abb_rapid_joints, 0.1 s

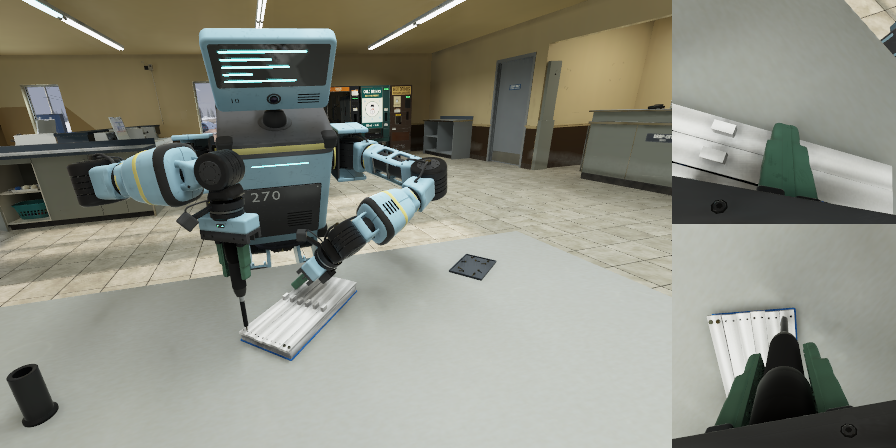R joints 122 32 -86 96 -88 95 100, 533 -140 174, 1 0 -100, -59 -81 -1, 34. L joints 112 28 -106 99 -53 53 -79, 390 -4 45, -45 -55 -70, -77 64 -1, 0. Torso joints 370. Base. Camera 1173 -84 474, -92 23 -32, 25 97 -4
T_ROB_R: MoveAbsJ [121.8,31.8,-85.8,95.5,-88.4,94.6,99.8], vmax, fine, tool0;
T_ROB_R: g_MoveTo 34.1;
T_ROB_L: MoveAbsJ [111.8,27.7,-105.8,98.8,-53.1,53.4,-79.3], vmax, fine, tool0;
T_ROB_L: g_MoveTo 0.0;
Set_torso [369.7];
Set_base [0.0,0.0,0.0];

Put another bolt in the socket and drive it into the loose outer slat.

T_ROB_R: MoveAbsJ [121.8,31.7,-85.8,95.3,-88.5,94.6,99.6], vmax, fine, tool0;
T_ROB_R: g_MoveTo 0.2;
T_ROB_L: MoveAbsJ [111.8,27.7,-105.8,98.9,-53.1,53.3,-79.3], vmax, fine, tool0;
